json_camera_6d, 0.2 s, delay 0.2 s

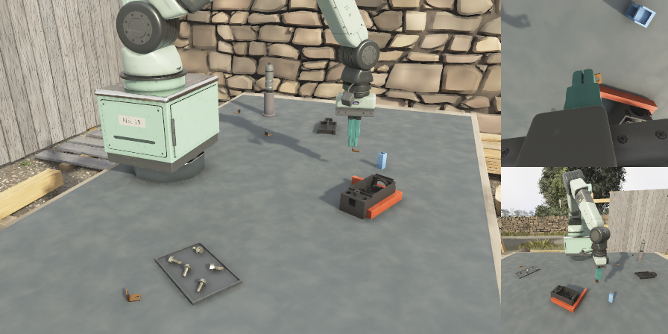R 268 -68 1126, 3 92 38, 96 8 -26, 0. Camera 476, -1 -92 -40
{"arm": {"position": [0.268, -0.068, 1.126], "rotation": [0.266, -0.374, 0.889, 0.964, 0.078, -0.255], "gripper": 0.000}}

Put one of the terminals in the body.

{"arm": {"position": [0.272, -0.050, 1.050], "rotation": [-0.175, -0.381, 0.908, 0.985, -0.082, 0.155], "gripper": 0.000}}
